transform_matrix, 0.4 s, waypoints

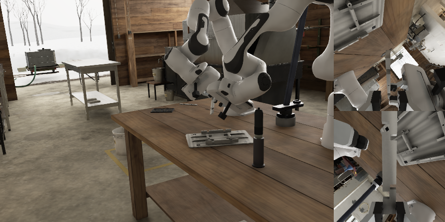R 431 -55 223, -60 34 -72, 32 -73 -61, 16. L 457 38 198, 13 -90 -43, 77 -18 61, 22. Camera 1281 1202 523, -42 -87 -24, -89 45 -6
right matrix: 0.731 0.316 -0.605 0.431 0.595 -0.729 0.338 -0.055 -0.334 -0.607 -0.721 0.223; gripper: 0.016
left matrix: 0.628 0.767 0.127 0.457 0.405 -0.184 -0.896 0.038 -0.664 0.614 -0.426 0.198; gripper: 0.022

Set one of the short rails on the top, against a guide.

right gripper: 0.000
left matrix: 0.623 0.772 0.123 0.460 0.406 -0.184 -0.895 0.005 -0.669 0.608 -0.428 0.183
